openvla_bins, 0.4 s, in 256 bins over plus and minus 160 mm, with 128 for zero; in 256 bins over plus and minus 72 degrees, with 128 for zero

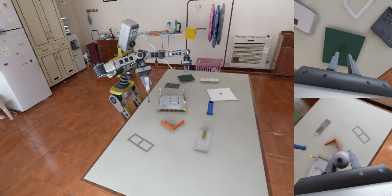R 5 -103 1224, 31 95 -3, -91 29 -31, 35. L 444 -306 1904, 9 88 47, -99 11 -1, 26. Base. Camera 873, -9 -85 -52

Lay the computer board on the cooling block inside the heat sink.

128 128 128 128 128 128 34 133 165 150 128 128 128 61 128 128 128
